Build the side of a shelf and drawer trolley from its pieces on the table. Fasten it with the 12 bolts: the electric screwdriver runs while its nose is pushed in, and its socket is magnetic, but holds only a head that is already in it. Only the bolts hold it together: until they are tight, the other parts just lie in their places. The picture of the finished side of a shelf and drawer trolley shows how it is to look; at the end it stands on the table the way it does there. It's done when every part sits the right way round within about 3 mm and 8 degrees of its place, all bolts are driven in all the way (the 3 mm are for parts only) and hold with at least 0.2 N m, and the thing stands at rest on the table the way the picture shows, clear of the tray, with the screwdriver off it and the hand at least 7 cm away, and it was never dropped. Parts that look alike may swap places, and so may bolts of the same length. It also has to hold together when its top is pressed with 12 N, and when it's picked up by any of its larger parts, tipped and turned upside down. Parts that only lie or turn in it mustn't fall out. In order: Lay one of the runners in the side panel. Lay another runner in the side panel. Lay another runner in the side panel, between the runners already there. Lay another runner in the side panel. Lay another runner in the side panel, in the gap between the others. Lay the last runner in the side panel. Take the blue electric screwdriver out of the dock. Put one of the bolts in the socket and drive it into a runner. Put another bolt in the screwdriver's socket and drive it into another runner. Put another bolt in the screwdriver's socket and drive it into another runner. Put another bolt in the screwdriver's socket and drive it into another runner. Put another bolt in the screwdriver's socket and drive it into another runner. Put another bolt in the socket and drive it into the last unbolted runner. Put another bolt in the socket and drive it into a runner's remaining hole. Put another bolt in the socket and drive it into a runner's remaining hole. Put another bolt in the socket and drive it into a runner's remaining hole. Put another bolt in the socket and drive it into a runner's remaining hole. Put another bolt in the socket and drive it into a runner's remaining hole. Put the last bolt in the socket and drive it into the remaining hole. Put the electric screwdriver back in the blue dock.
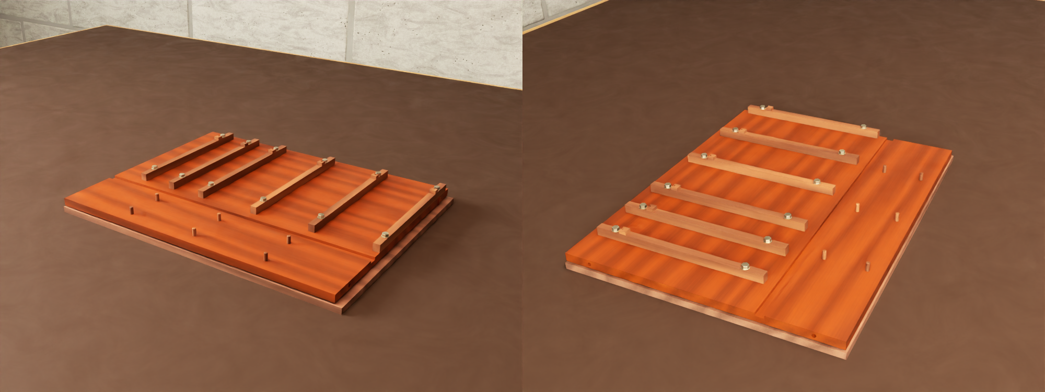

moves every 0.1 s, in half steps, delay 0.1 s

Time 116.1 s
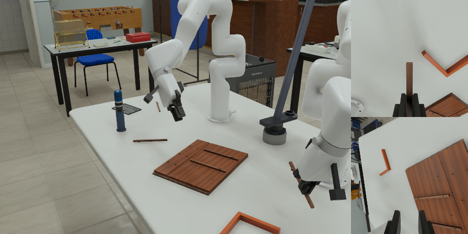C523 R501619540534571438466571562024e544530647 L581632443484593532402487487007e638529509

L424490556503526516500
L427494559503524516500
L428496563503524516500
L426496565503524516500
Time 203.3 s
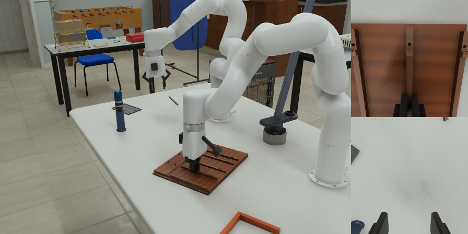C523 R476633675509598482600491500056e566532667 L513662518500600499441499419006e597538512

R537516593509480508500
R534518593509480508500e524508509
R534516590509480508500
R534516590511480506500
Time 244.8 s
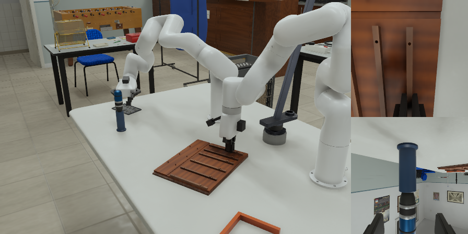C523 R432638647494525403600500494066e492561646 L551661555500600500559501581006e617531514

L500504503499500498500
L500504500
L500504500
L500504500
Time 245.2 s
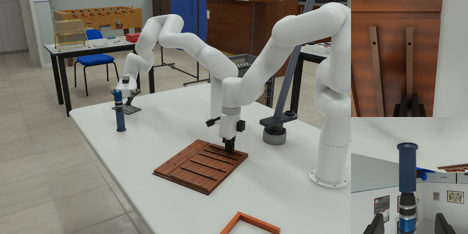C523 R432638647494525403600500494066e492561646 L551662555500600499559501581006e616531514

L500504500
L500504500
L500504500
L500500500
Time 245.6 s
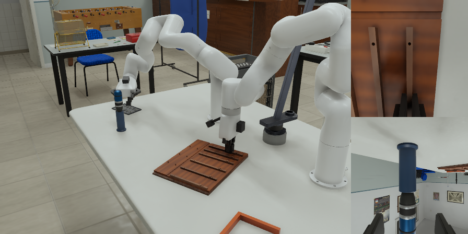C523 R432638647494525403600500494066e492561646 L551663555500600499559501581006e615531514

hold
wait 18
L500500500500500500514
hold
hold
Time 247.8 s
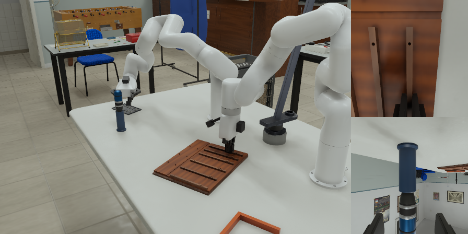C523 R432638647494525403600500494066e492561646 L551663555500600499559501581006e615531514

hold
hold
hold
hold
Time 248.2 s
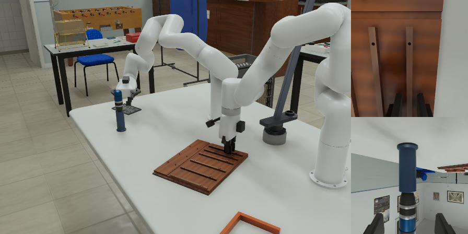C523 R432638647494525403600500494066e492561646 L551663555500600499559501581020e615531514

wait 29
R499500496
R497500479
R496500459
R493498447
R492500451
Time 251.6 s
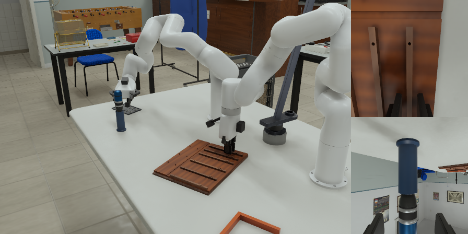C523 R432638641495525403600500495066e493560644 L551663555500600499559501581020e615531514

R493500453
R496502456
R496502459
R498502459e511494477
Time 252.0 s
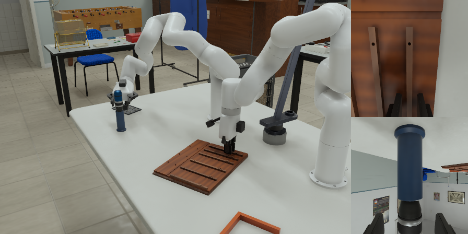C523 R430639632494525403600500494066e496558640 L551663555500600499559501581020e615531514

R501502465
R499498472
R501498483
hold
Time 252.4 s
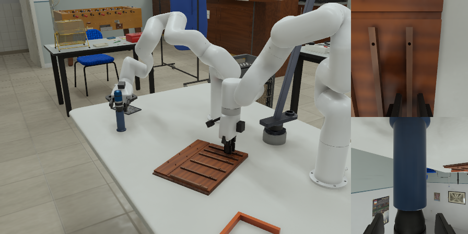C523 R430638625495525403600500494066e498557636 L551663555500600499559501581020e615531514

hold
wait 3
R500500500500500500460
R500500500500500500460
R500500500500500500460
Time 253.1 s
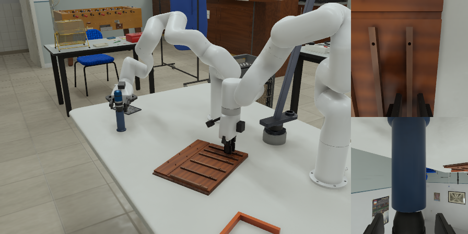C523 R430639625494525403600500494066e498556636 L551663555500600499559501581020e615531514

R500500500500500500460
R500500500500500500460
R500500500500500500460
R500500500500500500462
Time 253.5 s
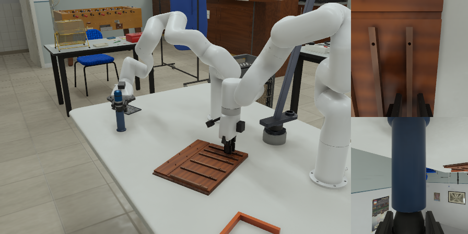C523 R430639625494525403600500494038e498556636 L551663555500600499559501581020e615531514

hold
hold
hold
hold
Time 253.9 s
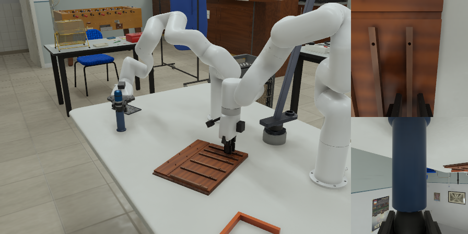C523 R430639625494525403600501494037e498556636 L551663555500600499559501581020e615531514

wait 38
R500488500
R503468500
R501448502
R498438501
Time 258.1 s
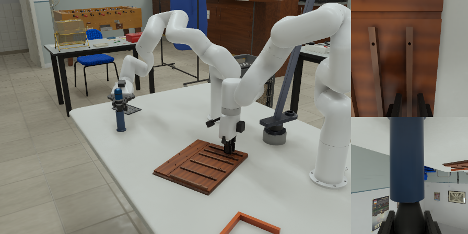C523 R431635625494525403600500494037e500555636 L551663555500600499559501581020e615531514

R498438501e527474500
R498438501
R497432500500496500500
R496422501503492500500
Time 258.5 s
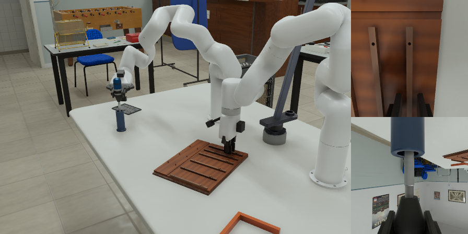C523 R430622625494525403600500494037e506549636 L551663555500600499559501581020e615531514

R508422491506486500500 L502490499
R523430475506484500500 L502476499500500500540
R538454453504484502500e546472494 L497454497500500500540
R548484436504484502500 L495434494500502500540
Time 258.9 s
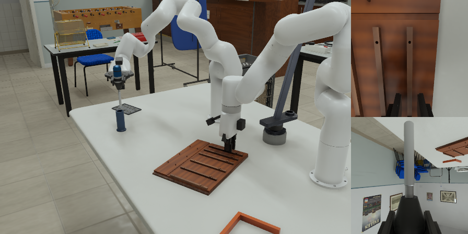C523 R433607621503529404600501504037e513543638 L552660555500600499559501581025e618531514

R557504420503484500500 L483420483500504500533
R557514423503486500500 L475424466499510498500
R560516423503486500500 L461426449499512498500
R560514423502486499500 L454430445500514497500
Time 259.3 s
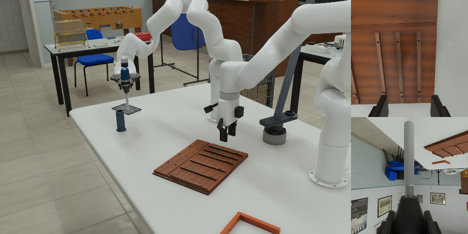C523 R445608605514531406599501515037e523537637 L547644550499600499563501578061e630529514

R560512426500486500500e538486504 L450428440502514499500
R562514422500486500500 L451424442500516500500
R559512422500486500500 L455424446499516498500
R556510421500484500500 L455418443499514498500
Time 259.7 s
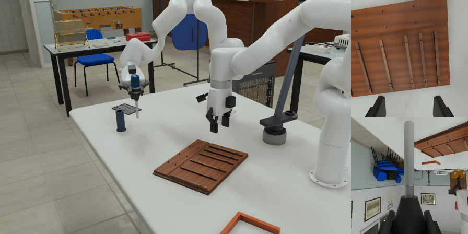C523 R459612587525531408596500526037e532534638 L536626537500600500572500569062e634529513

R554512423500486500500 L455420443499514498500
R555512420500486500500 L453426443500514500500
R557514420499486498500 L452430446500514500500
R559514419499486498500 L452428446499514498500
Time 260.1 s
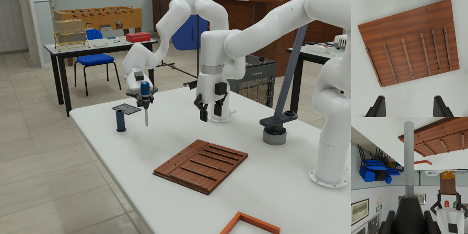C523 R471615570535531412593500537037e535533637 L526610525500600500579500561062e631529511

R559516422499486498500e510504475 L451424447499514498500
R560512423497486500500 L451428450500514497500
R563512423496486498500 L443430465500514500500
R560512426496488498500 L433440487500514500500
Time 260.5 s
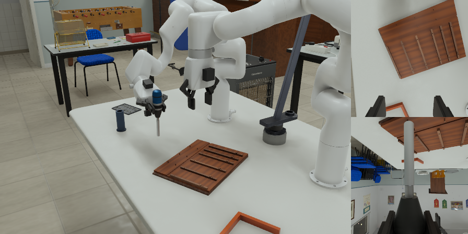C523 R484618553545529415589500547037e536534631 L515595515500600500585500552062e622530509

R558514430496488498500 L433466524500510500500
R554512431496488498500e507514459 L444498563499506498500
R545510439496490498500 L450516589
R530504458496492498500 L456518587500500500500
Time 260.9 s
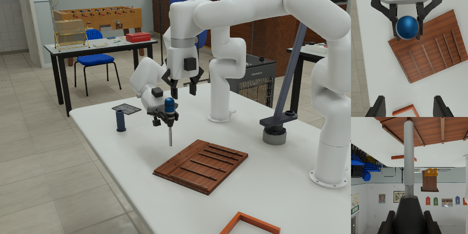C523 R494621540552526419584500554037e537536626 L504591523501600500588500548062e611532508

R510500478 L462512568
L474512552
L485508529
hold
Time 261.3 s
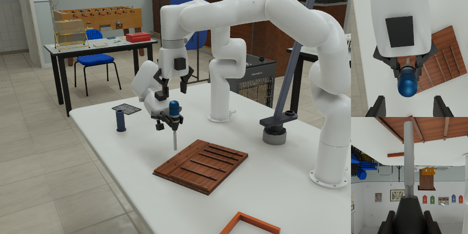C523 R497621535554525419583500556037e537538622 L497594536501600500588500548062e601536510

hold
hold
hold
hold
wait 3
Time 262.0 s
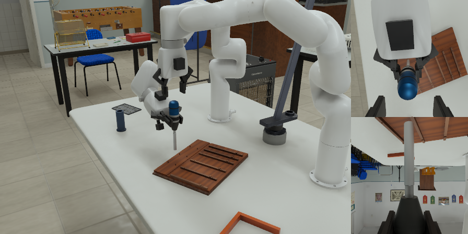C523 R497621535554525419583500556037e537538622 L497594537500600500588500548062e600536511

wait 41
L499508498
L499524498
L497540497
L497542497
L499536496
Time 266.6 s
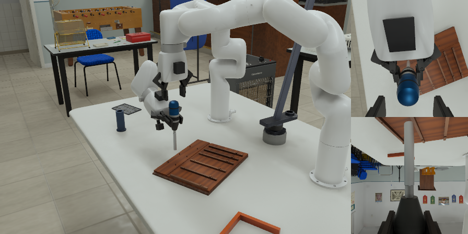C523 R497621535554525419583500556037e537538622 L496599537500600500588500548062e600537511

L499532498
L500532500
L502532499
L499530498
